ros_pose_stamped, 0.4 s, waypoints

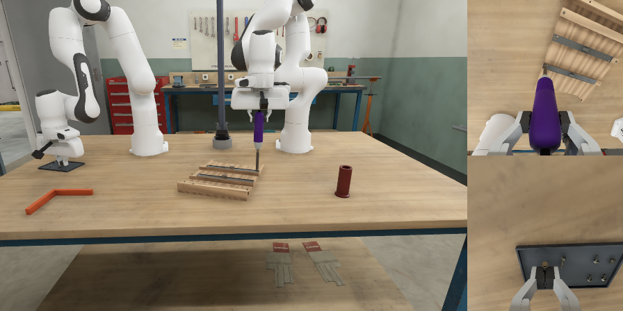R 276 -648 791, -2 0 -100, -33 -94 1, 2. L 392 133 987, 0 -1 -100, 0 -100 1, 33. Camera 1343 5 1186, -94 4 -33, 4 100 0
right_pose: {position: {x: 0.2765, y: -0.6481, z: 0.7915}, orientation: {x: 0.986, y: -0.166, z: -0.008, w: 0.001}}
right_gripper: {position: 0.0016}
left_pose: {position: {x: 0.3924, y: 0.1333, z: 0.9870}, orientation: {x: 1.000, y: 0.000, z: 0.000, w: 0.006}}
left_gripper: {position: 0.0332}

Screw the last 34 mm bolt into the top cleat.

right_pose: {position: {x: 0.2875, y: -0.6167, z: 0.8145}, orientation: {x: 0.964, y: -0.262, z: -0.041, w: -0.011}}
right_gripper: {position: 0.0000}
left_pose: {position: {x: 0.3922, y: 0.1333, z: 0.9782}, orientation: {x: 1.000, y: 0.000, z: 0.001, w: 0.007}}
left_gripper: {position: 0.0001}
